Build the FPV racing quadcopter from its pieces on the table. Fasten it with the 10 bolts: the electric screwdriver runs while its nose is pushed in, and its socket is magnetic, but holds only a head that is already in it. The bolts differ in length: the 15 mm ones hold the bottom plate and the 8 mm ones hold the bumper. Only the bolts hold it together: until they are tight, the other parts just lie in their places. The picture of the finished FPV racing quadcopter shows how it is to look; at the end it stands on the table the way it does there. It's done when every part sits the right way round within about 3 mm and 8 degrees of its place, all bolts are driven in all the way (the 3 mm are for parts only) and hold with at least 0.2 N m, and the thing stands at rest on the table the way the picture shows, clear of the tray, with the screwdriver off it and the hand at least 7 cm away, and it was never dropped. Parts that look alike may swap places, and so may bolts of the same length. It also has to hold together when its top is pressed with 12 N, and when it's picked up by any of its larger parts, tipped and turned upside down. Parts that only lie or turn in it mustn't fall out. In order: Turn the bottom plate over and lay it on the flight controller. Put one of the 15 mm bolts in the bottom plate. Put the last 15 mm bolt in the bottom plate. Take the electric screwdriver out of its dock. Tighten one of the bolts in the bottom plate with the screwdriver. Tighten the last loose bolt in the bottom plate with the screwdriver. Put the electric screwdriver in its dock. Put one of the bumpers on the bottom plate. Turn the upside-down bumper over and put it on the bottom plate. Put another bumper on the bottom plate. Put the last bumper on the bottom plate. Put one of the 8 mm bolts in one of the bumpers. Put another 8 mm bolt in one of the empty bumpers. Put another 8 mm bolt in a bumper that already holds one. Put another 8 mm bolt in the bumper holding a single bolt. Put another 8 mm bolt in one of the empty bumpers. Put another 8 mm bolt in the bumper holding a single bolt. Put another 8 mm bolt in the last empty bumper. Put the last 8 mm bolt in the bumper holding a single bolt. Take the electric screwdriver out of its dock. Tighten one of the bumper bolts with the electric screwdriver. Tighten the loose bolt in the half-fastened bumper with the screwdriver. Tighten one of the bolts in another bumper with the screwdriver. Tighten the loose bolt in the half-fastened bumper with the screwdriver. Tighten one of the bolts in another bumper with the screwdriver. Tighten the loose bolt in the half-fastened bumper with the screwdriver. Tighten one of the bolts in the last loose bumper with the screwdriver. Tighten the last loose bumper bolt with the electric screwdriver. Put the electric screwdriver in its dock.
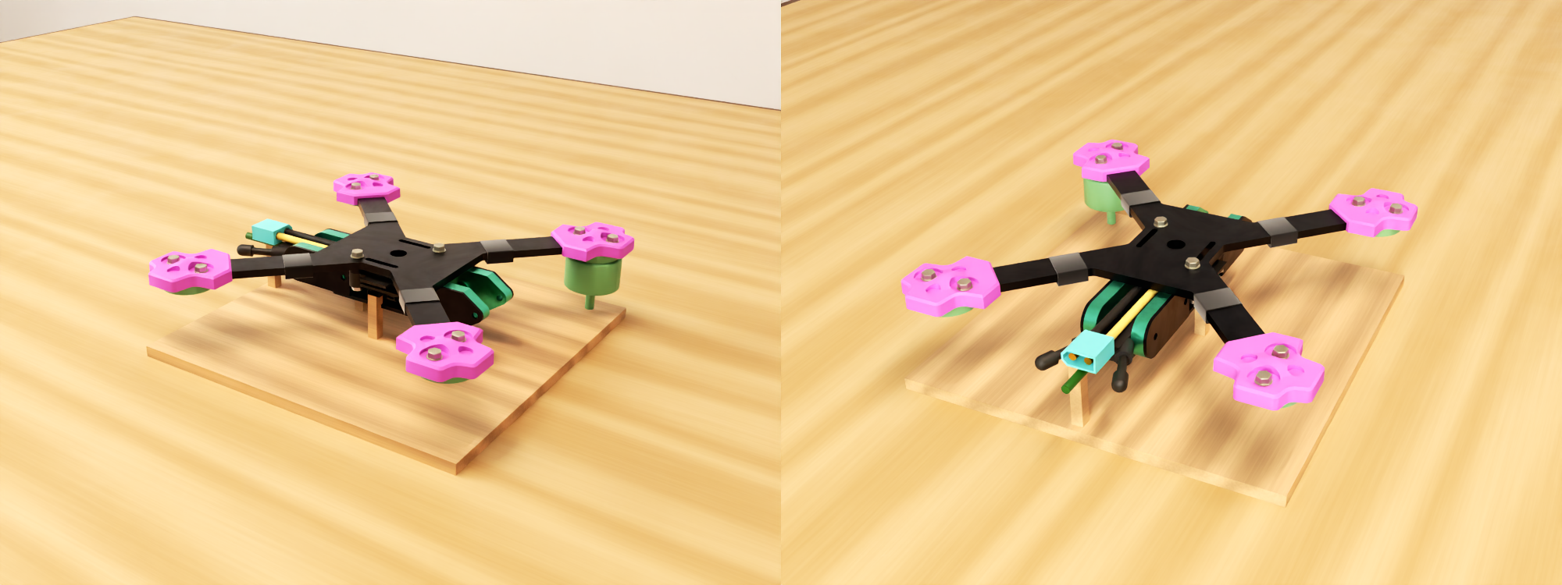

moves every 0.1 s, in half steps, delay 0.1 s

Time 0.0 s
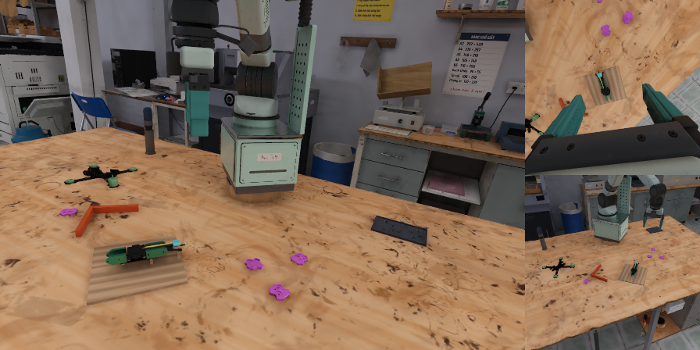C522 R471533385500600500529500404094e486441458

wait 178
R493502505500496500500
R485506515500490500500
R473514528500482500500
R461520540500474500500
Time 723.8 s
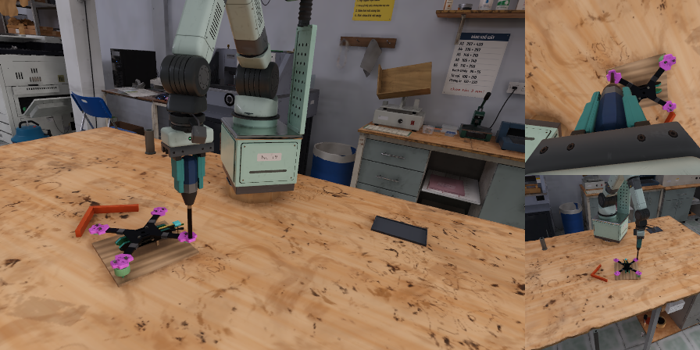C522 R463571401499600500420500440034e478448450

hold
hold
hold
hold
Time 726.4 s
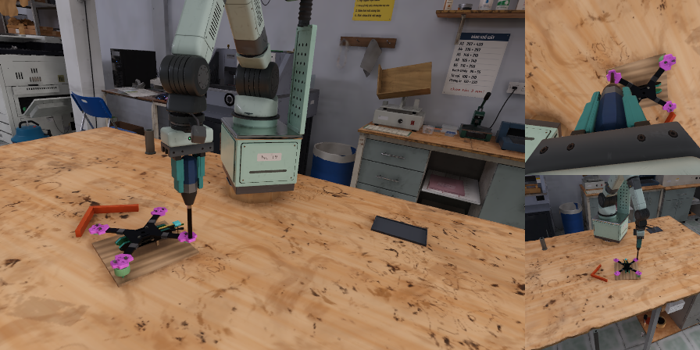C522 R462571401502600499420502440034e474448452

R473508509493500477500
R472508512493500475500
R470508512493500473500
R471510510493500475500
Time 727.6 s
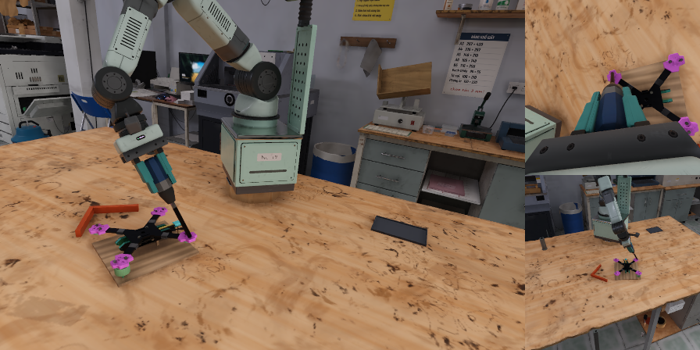C522 R448574406546588485427528438034e439460465

R497484496502500502500
R490476482504500507500
R481470467506500517500
R472470453507500525500
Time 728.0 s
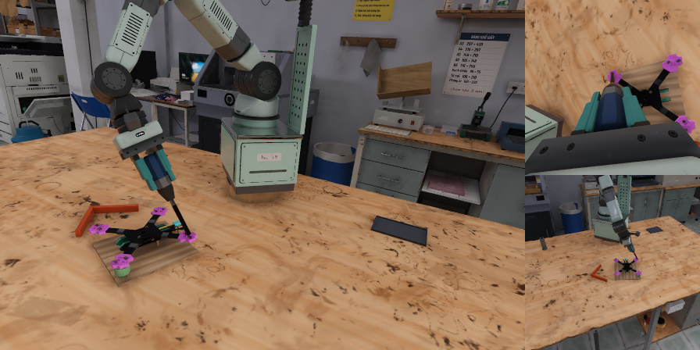C522 R447570404542590487426526438034e444457463

R466472444510500531500
R463478440511500535500
R465484440511500535500
R465494440509500535500
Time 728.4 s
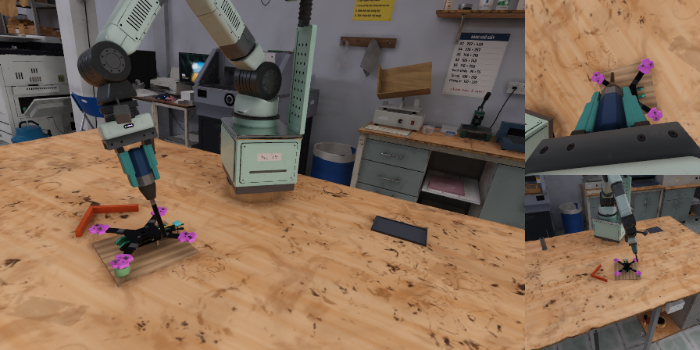C522 R440566393522597494421514440034e454457453

R467500446509500533500
R473504458507500525500
R482506471506500517500
R491504485
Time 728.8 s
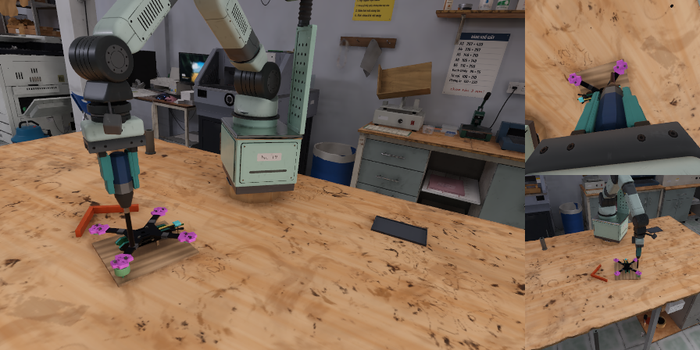C522 R434566382502600500420501440034e461461444

hold
hold
hold
hold
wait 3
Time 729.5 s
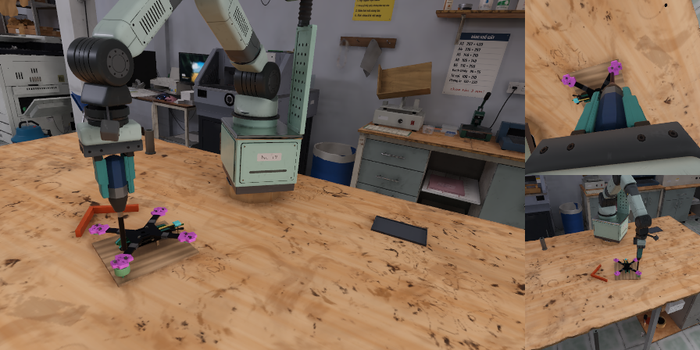C522 R434566381500600500420500440034e462461443

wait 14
R500498498500500502500e496502501
R506500489507500505500
R512502479514500507500
R523506465523500512500
R526510456527500515500
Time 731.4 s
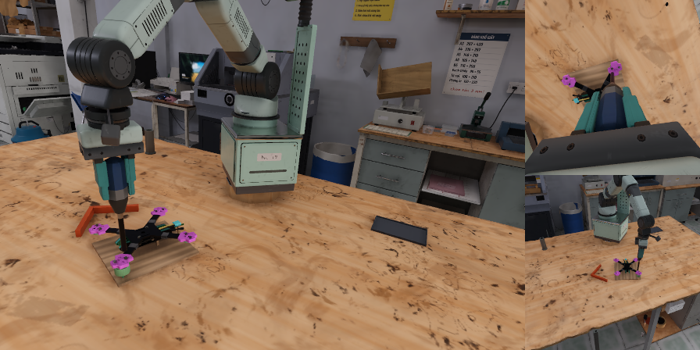C522 R435567379497600505420501440034e463464440

R526512456527500515500
R516512468521500512500
R511512482511500506500
R503510495
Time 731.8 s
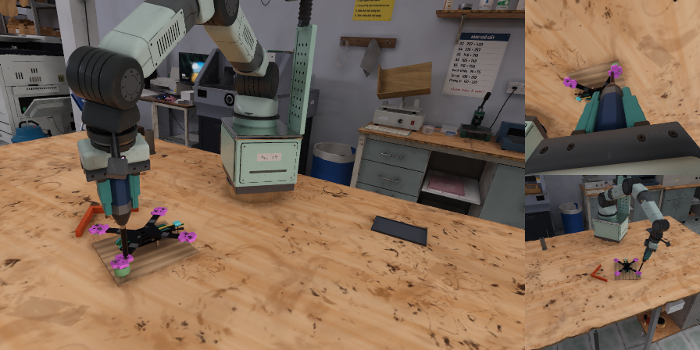C522 R439569371487596524420504441034e471479427

R500508502
R499510504500500500500
R498510502
hold
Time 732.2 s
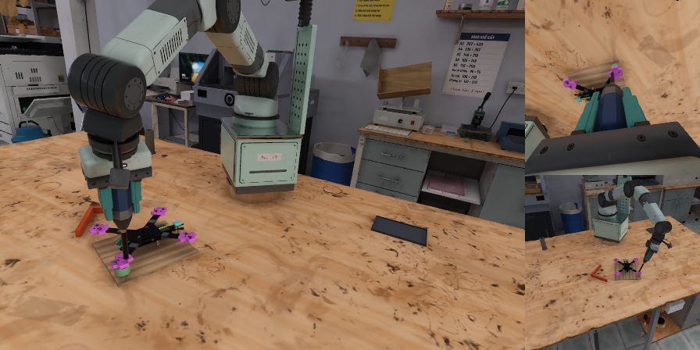C522 R440571371486596524420504441034e471479427

R495504507495500497500
R493502514489500494500
R490502520484500491500
R486502523480500490500
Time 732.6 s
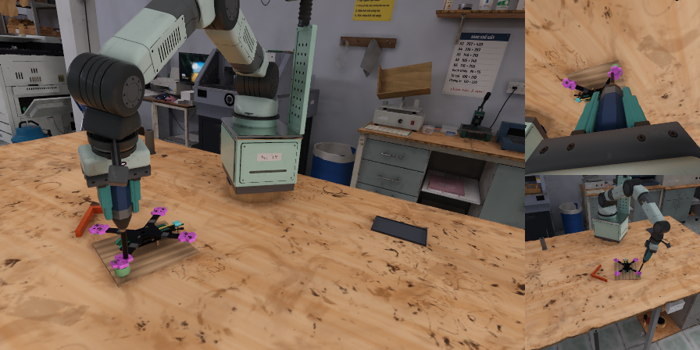C522 R439570372489597520420503441034e469474430

R485502526477500488500
R483502526477500488500
R486504521480500490500
R491504516484500493500
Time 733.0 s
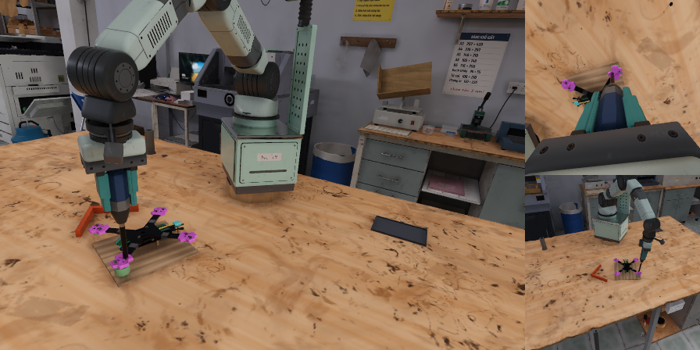C522 R436570377496600508420501440034e464467437

R498506509491500496500
R498508502
R500508500
hold
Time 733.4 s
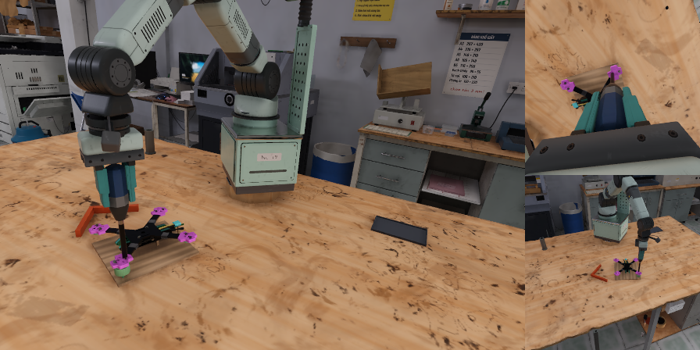C522 R435570379499600501420500440034e461464440

hold
hold
hold
hold
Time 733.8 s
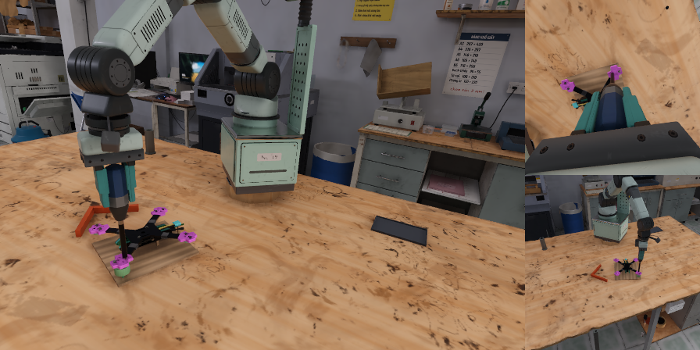C522 R435570379499600501420500440034e461464440

hold
hold
hold
hold
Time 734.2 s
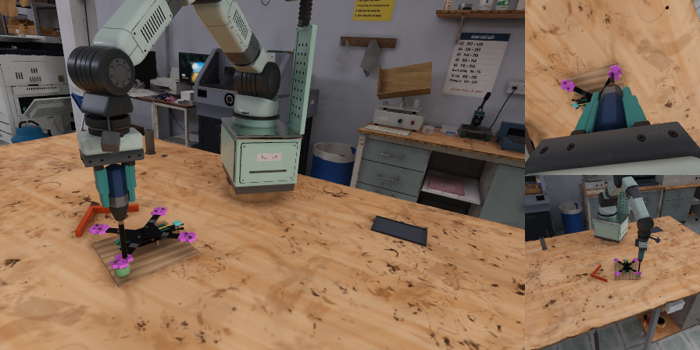C522 R435570379499600501420500440034e461464440

hold
hold
hold
hold
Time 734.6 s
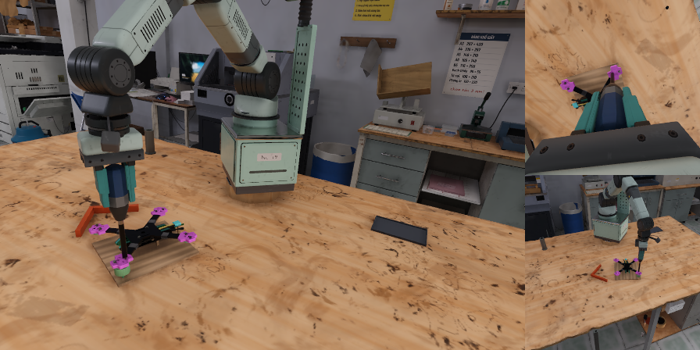C522 R435570379499600501420500440034e461464440

hold
hold
hold
hold
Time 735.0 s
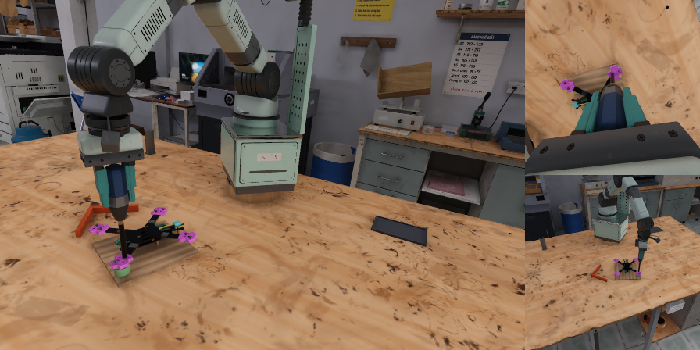C522 R435570379499600501420500440034e461464440

hold
hold
hold
hold
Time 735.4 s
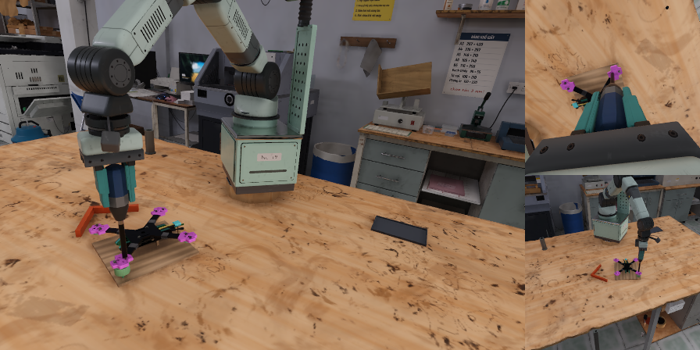C522 R435570379499600501420500440034e461464440

hold
hold
R502508500
R507506496501500504500
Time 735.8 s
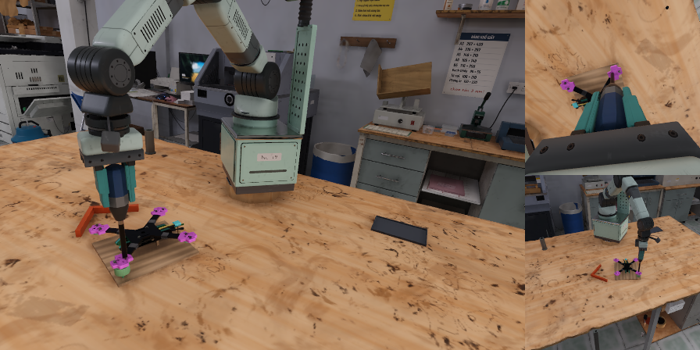C522 R435570379499600501420500440034e461464440

R513506493504500511500
R522504489507500517500
R526506487508500521500
R528508486511500524500
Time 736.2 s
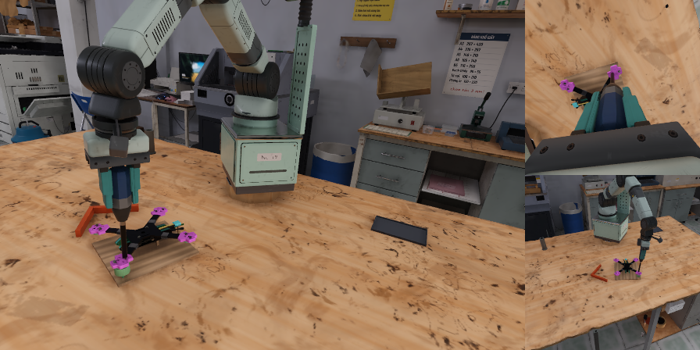C522 R437570377492600505420496440034e467465438

R528508486511498524500
R526508487509498525500
R526508487511500524500
R526510487511500524500
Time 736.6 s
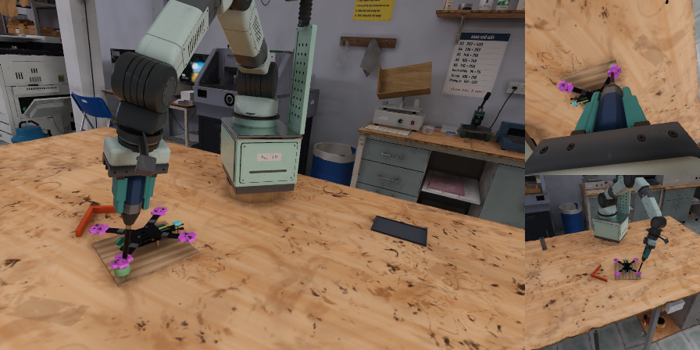C522 R443570374472595514422486439034e482469430

R524508489509500523500
R521508492508500521500
R513504495507500515500
R507498496504500509500
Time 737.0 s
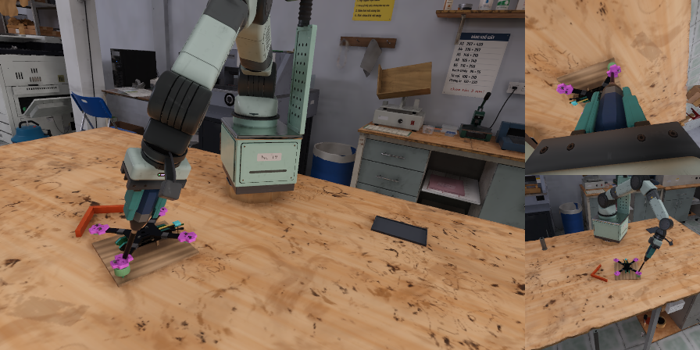C522 R448572372458588520424479438034e491474425

R502494498
R502492500
R500488502500500498500
R497482505499500494500
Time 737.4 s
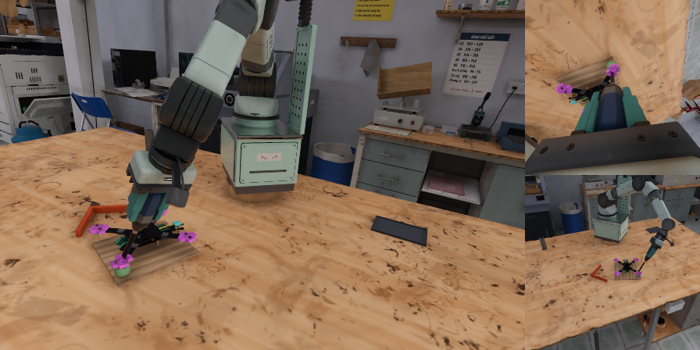C522 R448572372456587521425477438034e492474426

R487480509495500487500
R474480513489500478500
R465484519486500470500
R462484522483500467500
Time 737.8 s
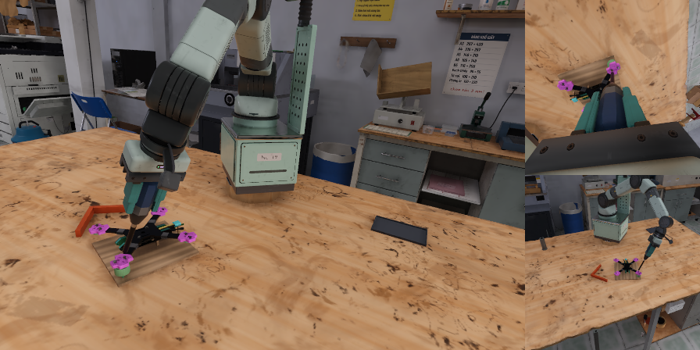C522 R446569374464592518423482439034e487469429

R460486524483500465500
R458490525483500465500
R462494522485500468500
R473496516489500478500
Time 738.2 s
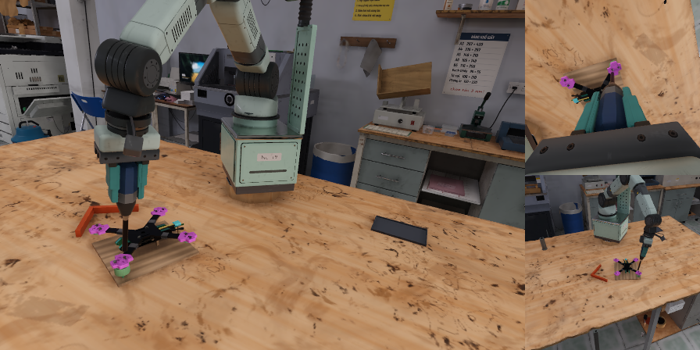C522 R438566379487599506420494440034e470462438

R484496509493500485500
R493498505
R498498500
R500498500
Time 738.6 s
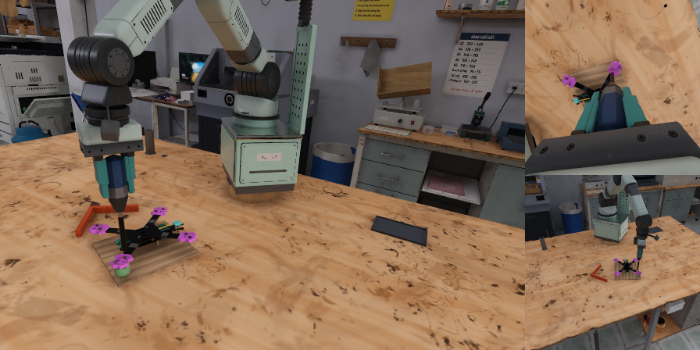C522 R434566381499600501420500440034e462461443

hold
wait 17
R496498499499500496500
R487500496500500488500
R476504493500500480500
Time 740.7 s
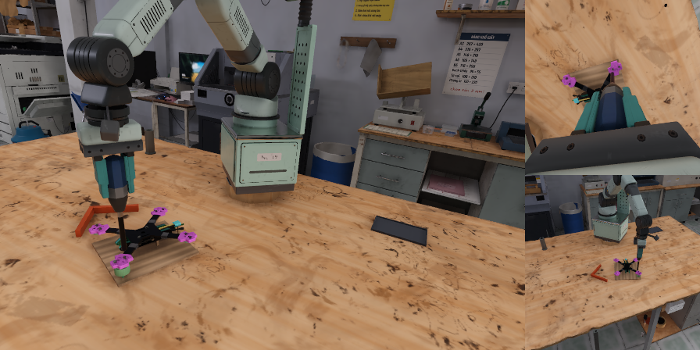C522 R433566381501600500420501440034e460463443

R469508490500500471500
R467510490500500467500e427558502
R470512494500500471500
R481512496500500480500
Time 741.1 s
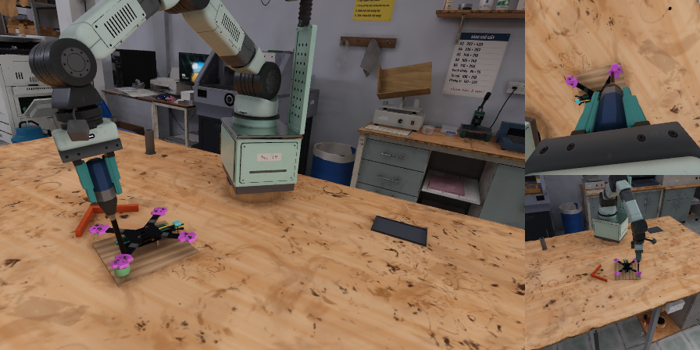C522 R427568379521598501422518440034e447473443

R493512497
R500510498
R502508500
R502510500
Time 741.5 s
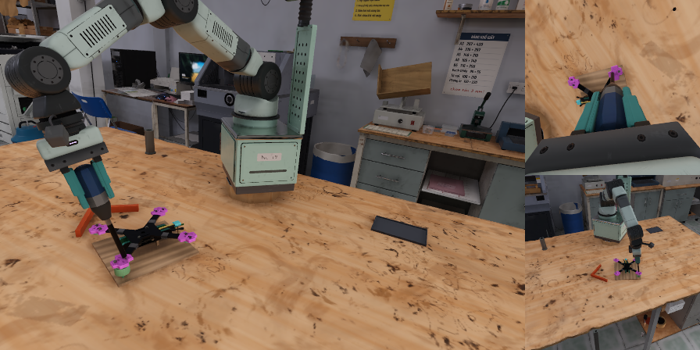C522 R426570379527596502423523440034e445477442

hold
R506506499499502504500
R510504500498502509500
R518502498497500515500
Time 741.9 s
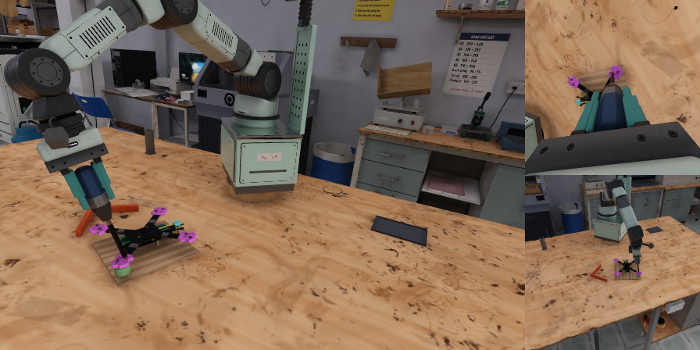C522 R426571379527596502423523440034e445477442

R524502497498500521500
R530502498499500525500
R531500500497500527500
R529500500496500523500
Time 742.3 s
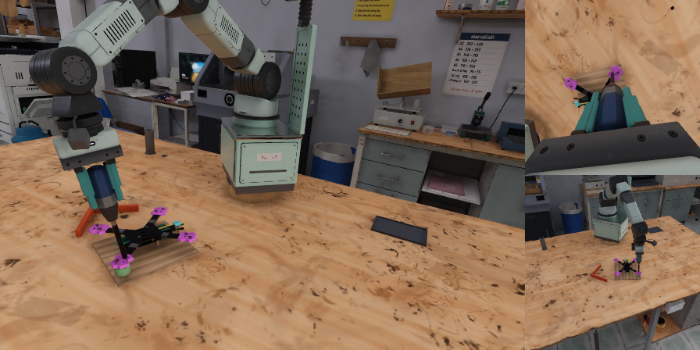C522 R430570378514599502421512440034e453470441

R522502498498500519500
R514504497498500513500
hold
R500506500
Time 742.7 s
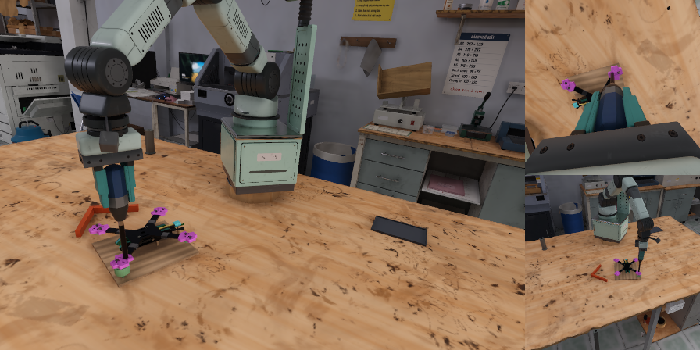C522 R435570378500600502420501440034e462465440

hold
hold
hold
hold
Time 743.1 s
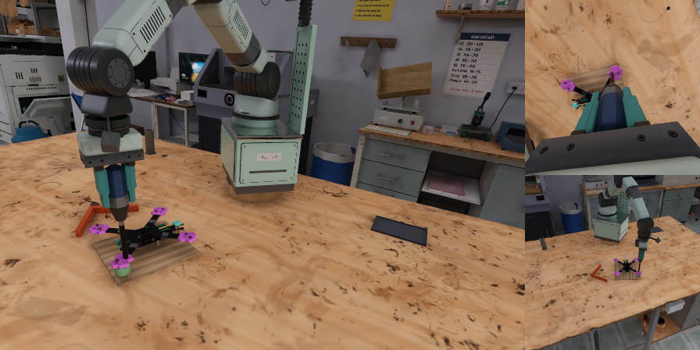C522 R435570379500600501420501440034e462465440

hold
hold
hold
hold
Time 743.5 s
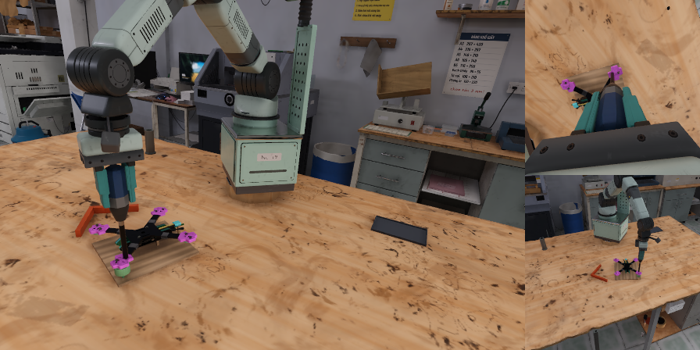C522 R435570379500600501420501440034e462465440

hold
hold
hold
R500506498
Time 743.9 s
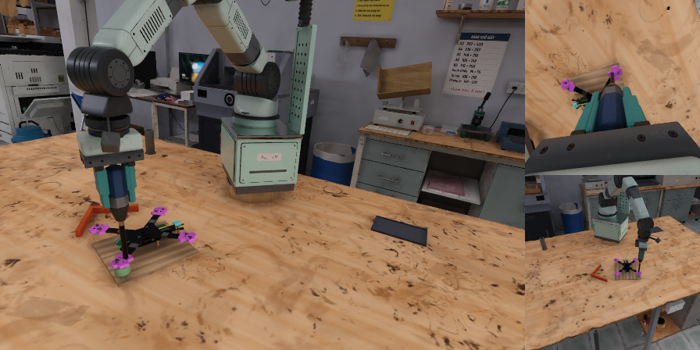C522 R435570379500600501420501440034e462465440

R500508500
hold
hold
R500508500
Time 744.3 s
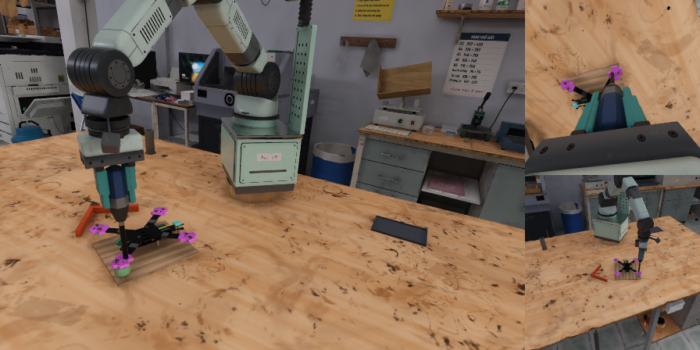C522 R435570379500600501420500440034e462465440

hold
hold
hold
hold
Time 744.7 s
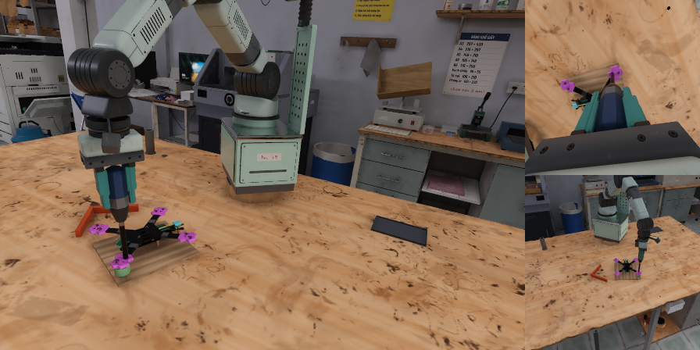C522 R435570379500600501420500440034e461465440

hold
R500508498
hold
R500508500
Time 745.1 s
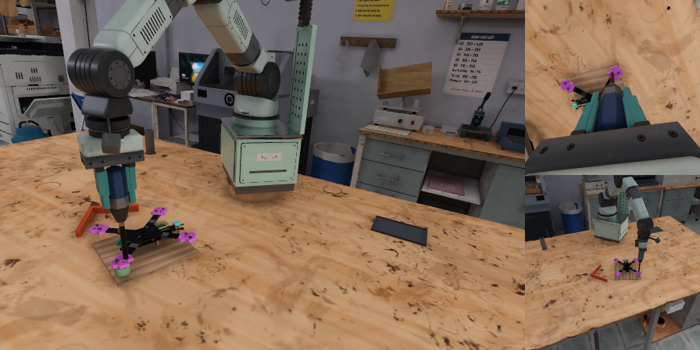C522 R435571379500600501420501440034e461465440

hold
hold
hold
R502508500
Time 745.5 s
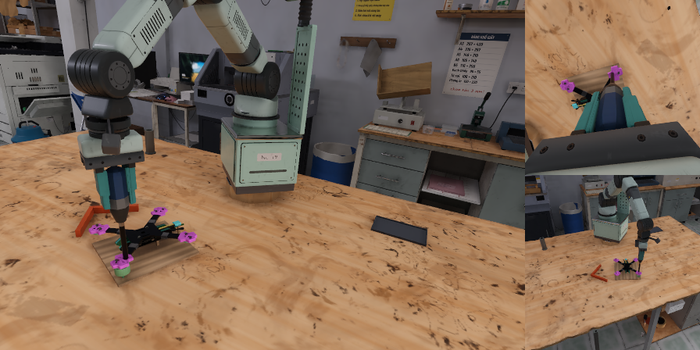C522 R435571379500600501420500440034e461465440

hold
hold
hold
hold
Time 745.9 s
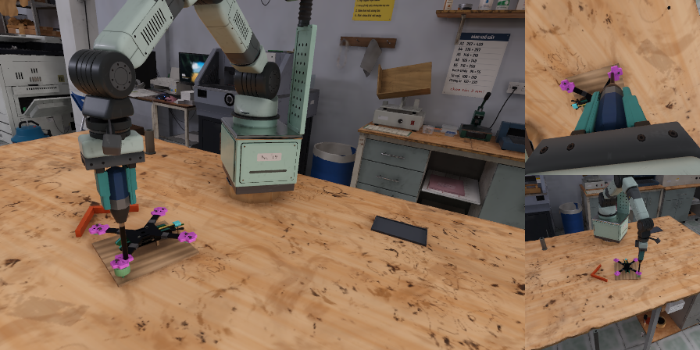C522 R435571379499600501420500440034e462465440

hold
hold
hold
hold
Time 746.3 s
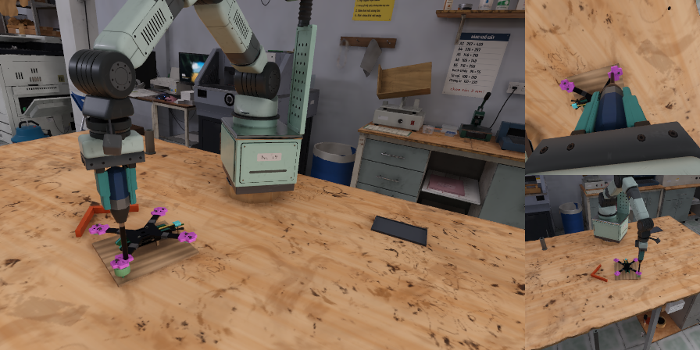C522 R435571379499600501420500440034e462465440

hold
hold
hold
hold
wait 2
